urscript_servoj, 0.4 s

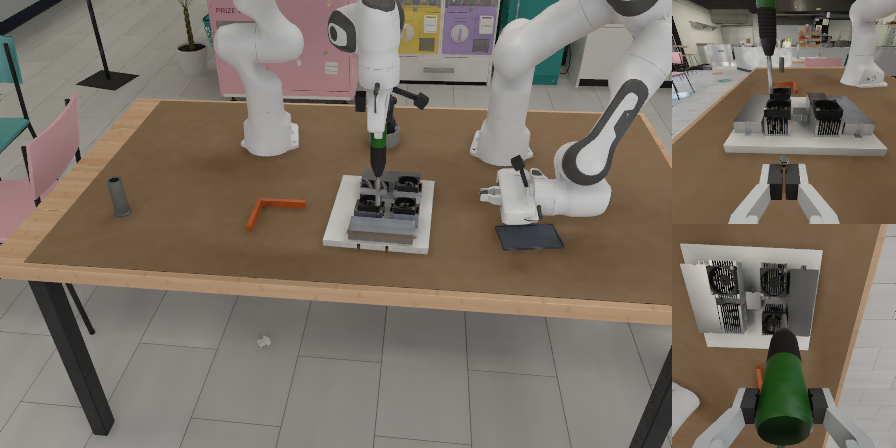R joints 5 6 38 118 -4 56 -45, 482 19 295, 0 2 -100, 100 0 0, 37. L joints -78 55 53 140 42 59 29, 450 279 104, -1 -100 -1, -100 1 0, 2. Camera 1746 107 939, -80 -12 -59, -13 99 -3
servoj([0.0849, 0.1110, 0.6592, 2.0609, -0.0713, 0.9812, -0.7906]) # right
rq_move(138) # right
servoj([-1.3528, 0.9588, 0.9252, 2.4437, 0.7270, 1.0373, 0.5035]) # left
rq_move(248) # left

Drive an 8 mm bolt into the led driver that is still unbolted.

servoj([0.0838, 0.1112, 0.6579, 2.0700, -0.0739, 0.9669, -0.7912]) # right
rq_move(255) # right
rq_move(242) # left
